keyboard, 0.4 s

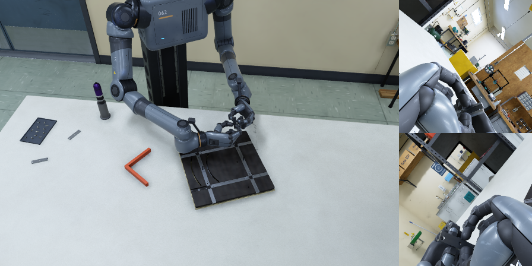R 144 957 946, 67 0 74, 74 0 -67, 2, tips 17 31 108, 25 56 108, 6 44 69, -13 41 62. L 140 943 948, -65 -4 -76, -76 1 65, 2, tips 17 -32 108, 25 -56 110, 6 -44 69, -13 -41 61. Base. Camera 1087, 0 73 69, 100 0 0

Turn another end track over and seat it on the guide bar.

R> z7 thumb 0 -6 0 index 1 7 0 middle 0 0 1 ring 0 -1 1 L> x2
